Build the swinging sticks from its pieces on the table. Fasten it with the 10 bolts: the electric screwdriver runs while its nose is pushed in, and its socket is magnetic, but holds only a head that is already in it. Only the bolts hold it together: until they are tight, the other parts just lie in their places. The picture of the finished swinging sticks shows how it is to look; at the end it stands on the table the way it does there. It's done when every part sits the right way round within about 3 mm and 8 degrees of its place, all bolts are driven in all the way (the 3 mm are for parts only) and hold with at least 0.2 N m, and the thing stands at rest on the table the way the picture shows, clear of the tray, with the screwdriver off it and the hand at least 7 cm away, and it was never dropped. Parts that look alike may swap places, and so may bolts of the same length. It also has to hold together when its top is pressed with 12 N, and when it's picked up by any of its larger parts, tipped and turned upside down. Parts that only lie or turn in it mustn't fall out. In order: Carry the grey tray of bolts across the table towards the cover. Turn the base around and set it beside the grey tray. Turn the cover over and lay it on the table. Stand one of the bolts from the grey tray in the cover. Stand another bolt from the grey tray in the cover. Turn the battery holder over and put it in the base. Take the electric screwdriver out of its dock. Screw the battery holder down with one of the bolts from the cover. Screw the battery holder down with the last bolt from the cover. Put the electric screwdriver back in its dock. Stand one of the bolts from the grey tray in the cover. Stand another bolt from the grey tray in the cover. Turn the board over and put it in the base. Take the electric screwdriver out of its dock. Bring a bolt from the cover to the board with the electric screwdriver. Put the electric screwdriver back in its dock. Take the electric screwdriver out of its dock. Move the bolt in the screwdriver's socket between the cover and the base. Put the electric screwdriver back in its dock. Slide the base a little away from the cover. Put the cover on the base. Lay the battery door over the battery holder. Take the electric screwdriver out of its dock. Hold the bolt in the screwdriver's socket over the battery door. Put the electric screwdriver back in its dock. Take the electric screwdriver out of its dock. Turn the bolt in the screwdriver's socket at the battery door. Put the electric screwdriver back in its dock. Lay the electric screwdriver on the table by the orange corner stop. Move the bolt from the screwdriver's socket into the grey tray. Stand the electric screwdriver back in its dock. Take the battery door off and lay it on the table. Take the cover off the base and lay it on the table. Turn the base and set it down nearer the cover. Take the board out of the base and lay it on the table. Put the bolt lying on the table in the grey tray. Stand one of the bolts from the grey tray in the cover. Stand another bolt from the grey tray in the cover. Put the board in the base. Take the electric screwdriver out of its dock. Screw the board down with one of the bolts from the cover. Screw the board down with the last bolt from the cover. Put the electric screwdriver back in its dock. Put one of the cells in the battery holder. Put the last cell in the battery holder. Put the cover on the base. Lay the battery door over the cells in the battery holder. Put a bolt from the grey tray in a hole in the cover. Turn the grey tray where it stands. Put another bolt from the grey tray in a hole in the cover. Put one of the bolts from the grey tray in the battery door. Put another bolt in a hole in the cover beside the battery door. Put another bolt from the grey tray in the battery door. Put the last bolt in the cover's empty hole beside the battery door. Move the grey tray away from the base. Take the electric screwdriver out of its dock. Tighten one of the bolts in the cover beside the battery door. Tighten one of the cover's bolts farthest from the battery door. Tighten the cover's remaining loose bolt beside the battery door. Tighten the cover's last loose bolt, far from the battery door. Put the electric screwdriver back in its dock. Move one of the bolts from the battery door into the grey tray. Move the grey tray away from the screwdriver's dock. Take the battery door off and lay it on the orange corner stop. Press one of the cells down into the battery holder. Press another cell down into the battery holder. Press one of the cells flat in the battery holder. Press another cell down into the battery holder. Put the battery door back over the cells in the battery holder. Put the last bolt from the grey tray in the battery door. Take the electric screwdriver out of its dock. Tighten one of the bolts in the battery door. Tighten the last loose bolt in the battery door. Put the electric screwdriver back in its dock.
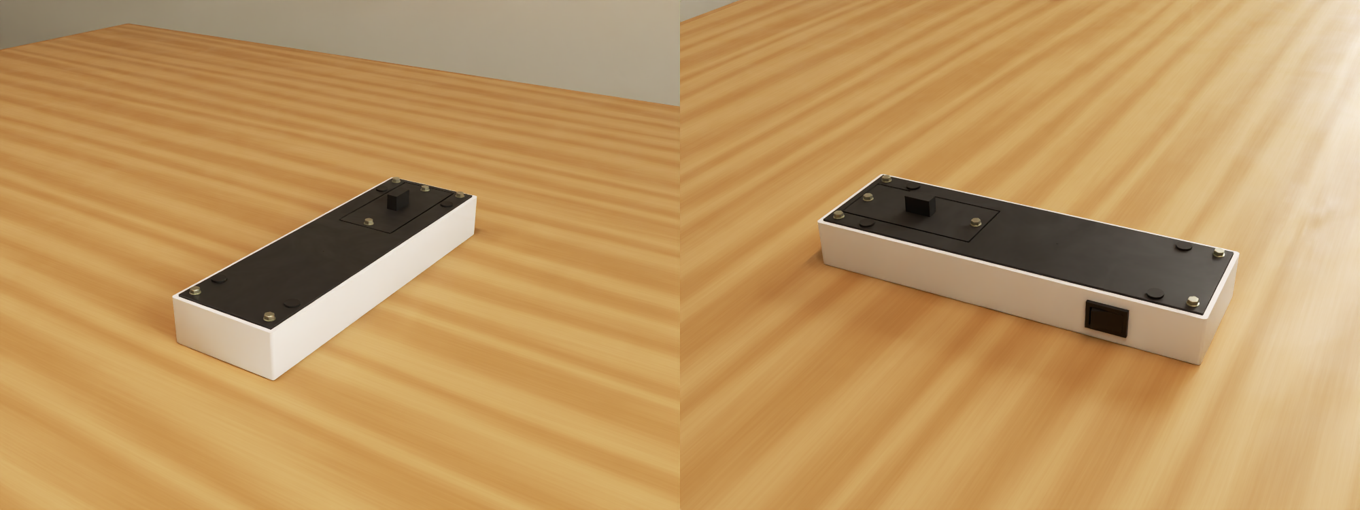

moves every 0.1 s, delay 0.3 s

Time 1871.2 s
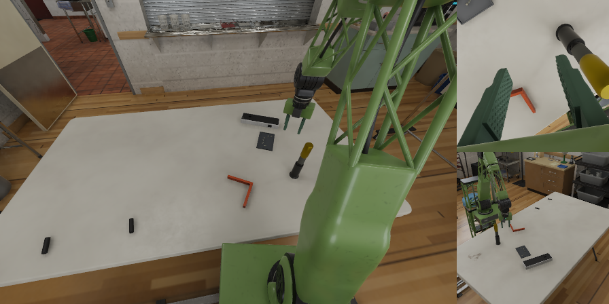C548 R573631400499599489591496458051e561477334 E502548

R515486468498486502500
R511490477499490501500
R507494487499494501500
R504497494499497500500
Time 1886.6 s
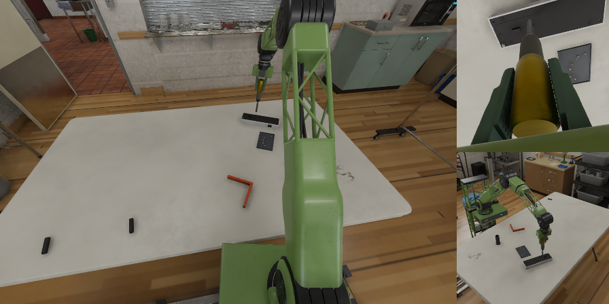C548 R546633495495599486597501475034e549526397 E502548

hold
hold
hold
hold
hold
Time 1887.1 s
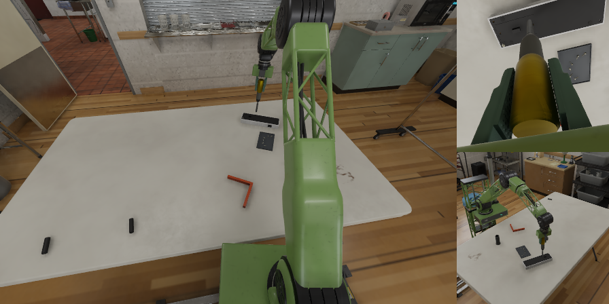C548 R546633495495599486597501475034e549526397 E502548

hold
hold
hold
hold
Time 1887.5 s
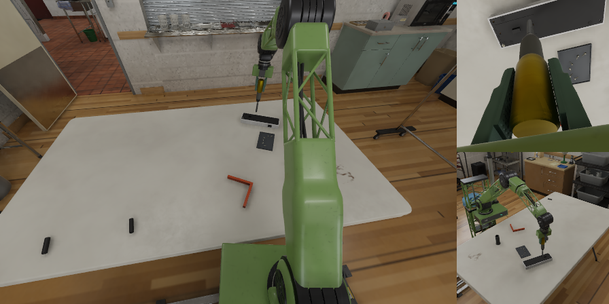C548 R546633495495599486597501475034e549526397 E502548

hold
hold
hold
hold
hold
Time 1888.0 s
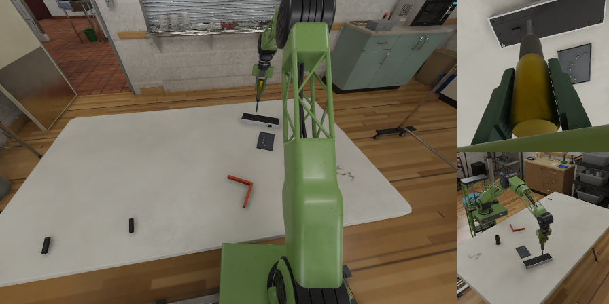C548 R546633495495599486597501475034e549526397 E502548

hold
hold
hold
hold
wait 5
